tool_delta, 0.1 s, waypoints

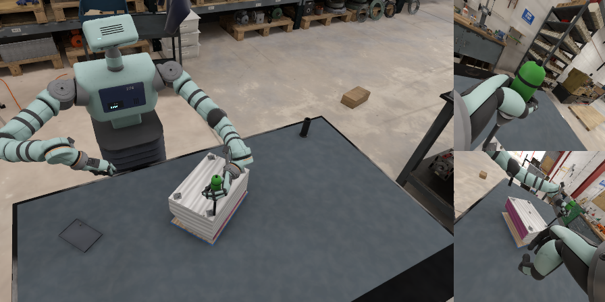R -393 855 749, 0 98 21, 100 -2 7, 4, tips 15 28 90, 15 52 91, 6 36 62. L -32 841 668, -91 23 -33, -36 -6 93, 0, tips 13 -34 103, 17 -39 104, 4 -37 101. Base. Camera 1151, 4 69 72, 100 -5 0

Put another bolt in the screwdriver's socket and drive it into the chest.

R500501500502500500499t500501500i500500500m500500499 L497500500500501501500t505481492i498519489m500501499 B500500500
